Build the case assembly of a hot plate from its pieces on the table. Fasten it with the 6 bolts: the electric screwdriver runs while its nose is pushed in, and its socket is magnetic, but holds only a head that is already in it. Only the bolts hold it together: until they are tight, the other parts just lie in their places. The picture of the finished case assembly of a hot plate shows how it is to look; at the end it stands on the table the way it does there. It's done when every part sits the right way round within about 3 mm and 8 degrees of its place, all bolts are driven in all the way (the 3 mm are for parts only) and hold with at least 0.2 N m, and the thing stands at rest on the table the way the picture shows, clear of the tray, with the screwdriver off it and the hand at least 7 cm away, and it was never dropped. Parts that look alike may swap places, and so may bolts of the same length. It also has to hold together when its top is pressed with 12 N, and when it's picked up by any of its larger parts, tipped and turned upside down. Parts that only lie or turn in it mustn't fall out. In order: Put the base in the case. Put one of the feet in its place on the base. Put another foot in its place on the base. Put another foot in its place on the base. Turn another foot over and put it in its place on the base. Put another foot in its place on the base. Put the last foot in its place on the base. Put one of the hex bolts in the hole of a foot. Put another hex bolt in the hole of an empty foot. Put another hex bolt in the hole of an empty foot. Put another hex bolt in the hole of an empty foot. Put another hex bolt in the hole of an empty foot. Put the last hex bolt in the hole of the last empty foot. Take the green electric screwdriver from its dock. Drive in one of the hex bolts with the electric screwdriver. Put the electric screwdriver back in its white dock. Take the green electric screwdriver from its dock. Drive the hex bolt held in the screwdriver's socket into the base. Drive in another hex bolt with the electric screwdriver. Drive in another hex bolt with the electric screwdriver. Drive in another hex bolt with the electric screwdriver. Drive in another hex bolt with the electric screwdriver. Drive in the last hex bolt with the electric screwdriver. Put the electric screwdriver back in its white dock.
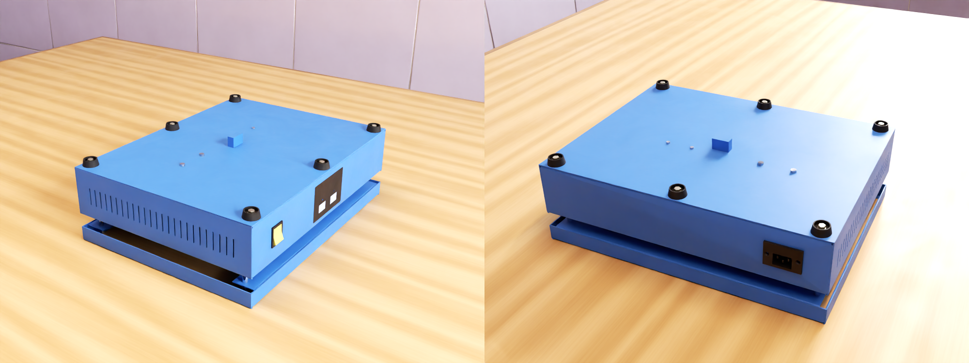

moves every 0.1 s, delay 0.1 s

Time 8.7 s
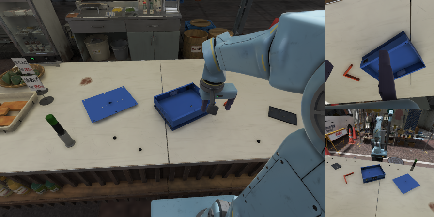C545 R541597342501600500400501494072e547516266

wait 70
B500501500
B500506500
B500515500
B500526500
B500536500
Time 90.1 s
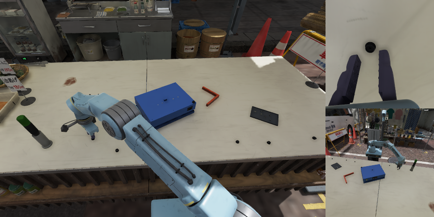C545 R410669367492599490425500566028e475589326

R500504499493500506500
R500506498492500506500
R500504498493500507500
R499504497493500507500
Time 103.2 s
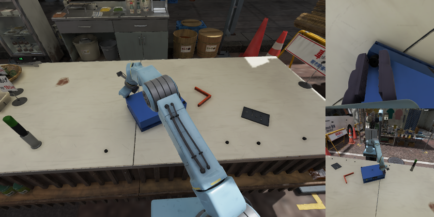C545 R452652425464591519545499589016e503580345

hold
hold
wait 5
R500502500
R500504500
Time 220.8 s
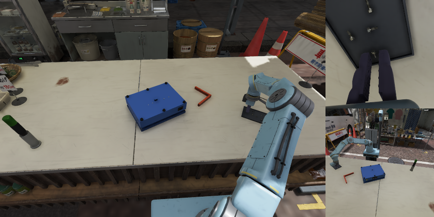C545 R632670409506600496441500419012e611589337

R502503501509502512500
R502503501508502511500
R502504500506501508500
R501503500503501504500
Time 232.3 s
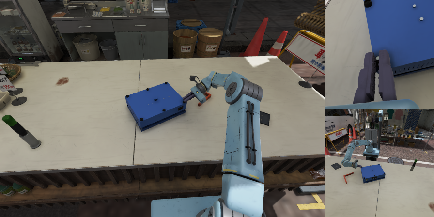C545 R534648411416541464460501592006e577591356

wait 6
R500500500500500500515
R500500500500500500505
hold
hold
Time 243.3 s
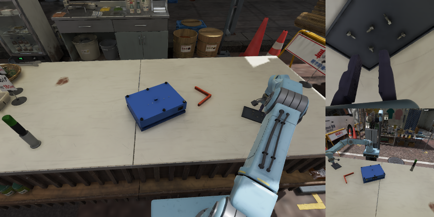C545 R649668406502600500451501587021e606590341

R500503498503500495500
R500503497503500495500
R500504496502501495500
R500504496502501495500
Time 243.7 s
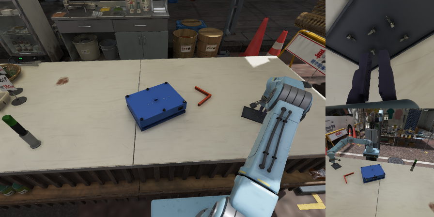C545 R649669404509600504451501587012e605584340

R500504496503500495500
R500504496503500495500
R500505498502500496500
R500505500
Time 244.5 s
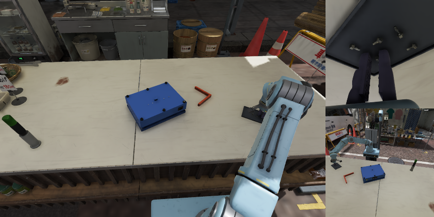C545 R649673403516598508451501587012e603581340

R500500500
hold
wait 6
R500500500500500500488
hold
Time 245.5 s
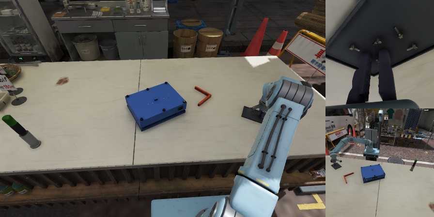C545 R649673403516598508451501587012e603581340

hold
hold
hold
hold
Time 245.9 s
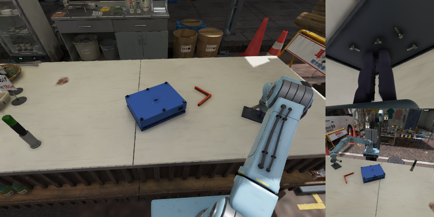C545 R649673403516598508451501587006e603581340

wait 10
R500498500
R500494500
R495488502500501501500
R487482504498502503500
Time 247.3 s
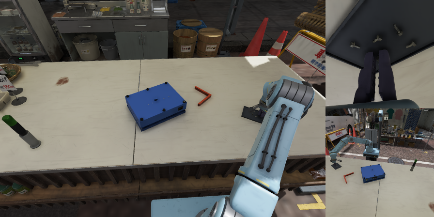C545 R648670403515599508452501588006e602580340

R476478508497504506500
R466476510496507508500
R459473512495508510500
R456472512495508511500
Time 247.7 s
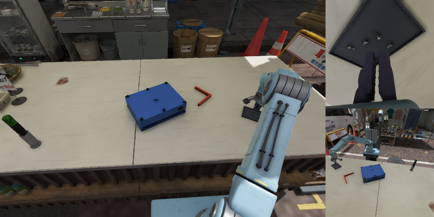C545 R635660407505600501460501592006e596576342

R456473513496508511500
R456472514496509511500
R456472515496509512500
R457472514497508512500
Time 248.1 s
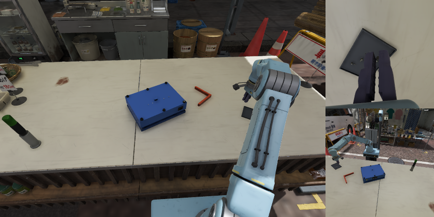C545 R616647413489599496472501596006e589574344

R457472513497508512500
R455472513497509512500
R454477514498509512500
R453481515499509513500
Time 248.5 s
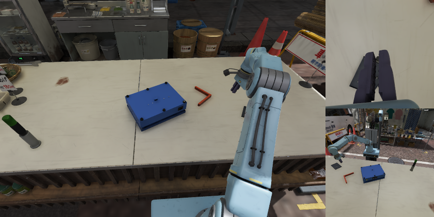C545 R596636419471596495485501599006e584573346

R453488516499509513500
R452495516499509514500
R452500515499510514500
R452500514500510514500
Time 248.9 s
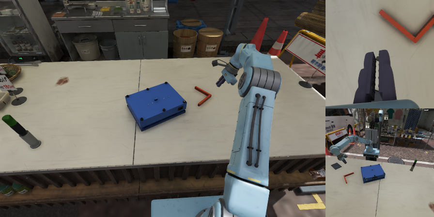C545 R575633426452588499500501600006e579574349

R451500514501510513500
R450500515502510514500e493497500
R449500516502510514500
R451501516502510514500
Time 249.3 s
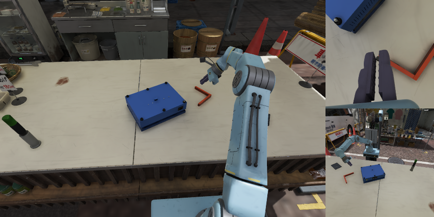C545 R554633433436576509514501599006e575574350

R450501515503510513500
R450501515504511513500
R451500515504511513500
R452502516505510513500
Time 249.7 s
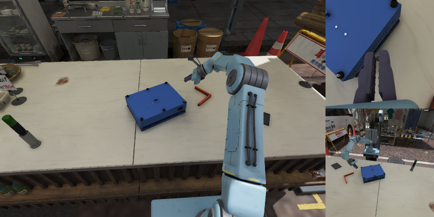C545 R532633439425562523529500596006e570573351

R452507516505510513500
R454514514505509511500
R461518513505508509500
R470520512504506507500
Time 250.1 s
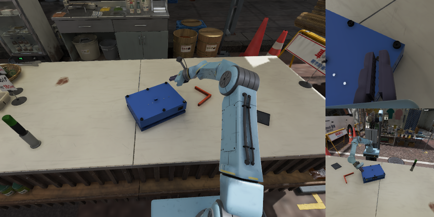C545 R512638446419546536541500591006e566579354

R481518510502504505500
R491513508
R497507505501501500500
hold
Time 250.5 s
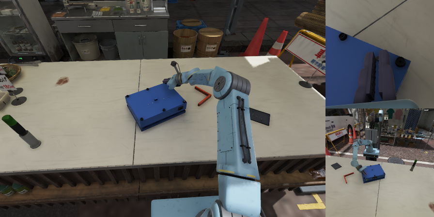C545 R506644449419542540544500590006e565586357

R500501500
hold
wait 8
R501500501
R501500503
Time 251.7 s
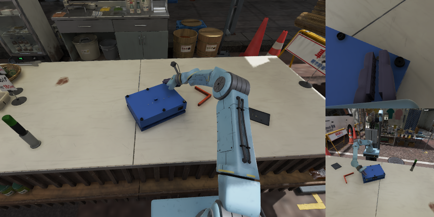C545 R507644449419542541544499590006e565586357

R502500507
R504502510
R505503511
R505504510
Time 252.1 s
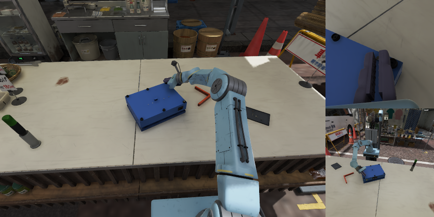C545 R508644453419542540544499590006e563590359

R504504508
R503505506
R501503503
R501502501
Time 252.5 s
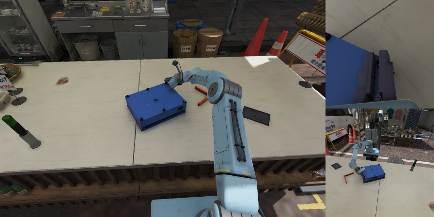C545 R509646455419542540544499590006e562594360

hold
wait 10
R500501500
R500503500
R500505500
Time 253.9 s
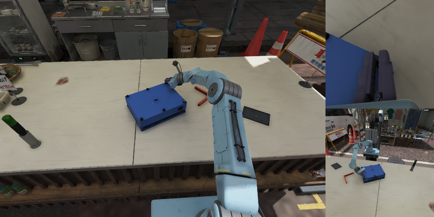C545 R510647456419542541544499590006e562594360

R500505500e503507500
hold
hold
hold
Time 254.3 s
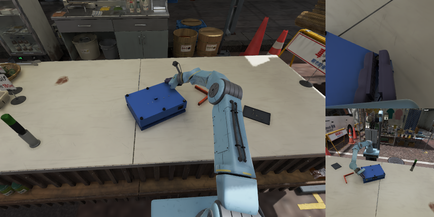C545 R510646456419542541544499590006e563594360

hold
hold
hold
hold
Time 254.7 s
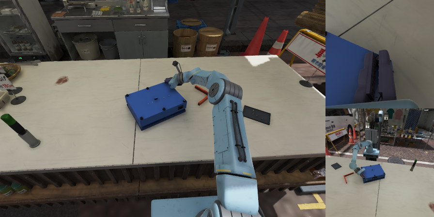C545 R510647456419542541544499590006e563594360

hold
R500500500500500500514
R500500500500500500505
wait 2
R500500501
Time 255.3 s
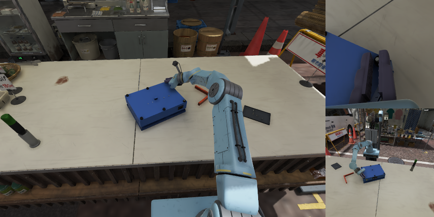C545 R510647456419542541544499590011e563594360

R500499502
R501499502
hold
R500500500
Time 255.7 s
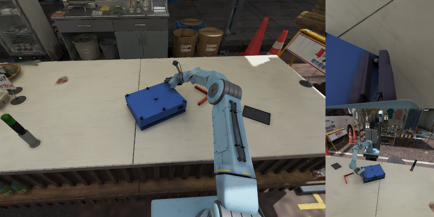C545 R510646456419542541544499590011e562595360

hold
hold
hold
hold
